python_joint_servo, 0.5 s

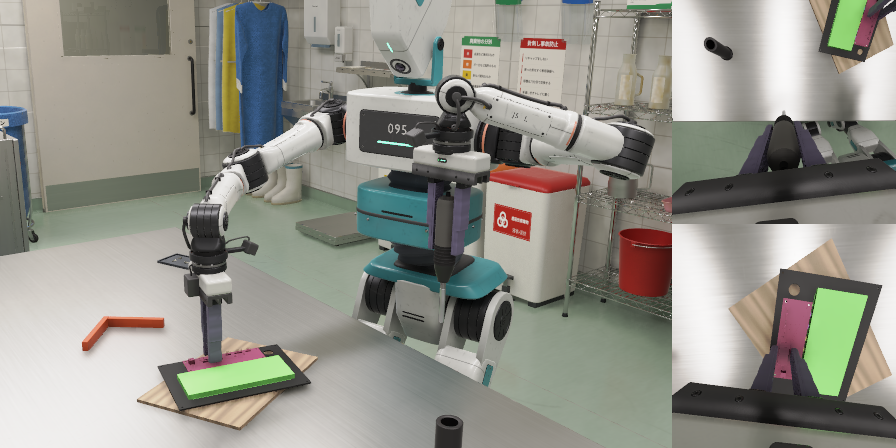R joints 74 7 -78 42 72 -85 -118, 608 -110 793, 0 0 -100, 47 88 0, 24. L joints 100 58 -78 113 103 -106 50, 400 262 1029, 0 0 -100, -14 -99 0, 38. Torso joints 339. Base. Camera 1488 824 1400, -78 -57 -27, -60 80 1
right.servo_j([1.298, 0.125, -1.359, 0.730, 1.260, -1.486, -2.060])
right.gripper.move(0.024)
left.servo_j([1.739, 1.008, -1.357, 1.970, 1.797, -1.856, 0.868])
left.gripper.move(0.038)
torso.move(0.339)
base.move(0.000, 0.000, 0.000)

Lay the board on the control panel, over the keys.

right.servo_j([1.333, 0.142, -1.341, 0.776, 1.268, -1.537, -2.038])
left.servo_j([1.741, 1.007, -1.356, 1.970, 1.799, -1.859, 0.869])
left.gripper.move(0.028)
